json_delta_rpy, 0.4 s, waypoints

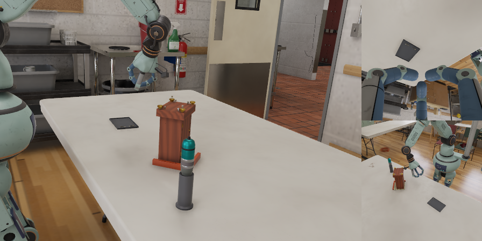R 485 -14 220, -8 47 -88, -100 0 10, 14, tips 0 -15 132, 13 8 132, -13 7 133. Base. Camera -50 -1214 494, 50 81 -29, 86 -51 6

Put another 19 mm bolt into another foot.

{"arm": {"position": {"x": -3.4, "y": 59.9, "z": -66.2}, "rotation": {"roll": -11.1, "pitch": -0.8, "yaw": 22.5}, "thumb": {"thumb_x": 0.0, "thumb_y": -0.1, "thumb_z": 0.0}, "index": {"index_x": 0.1, "index_y": 0.0, "index_z": -0.1}, "middle": {"middle_x": -0.1, "middle_y": 0.0, "middle_z": -0.1}}, "base": {"forward": -0.1, "left": 0.1, "turn_left": 0.0}}
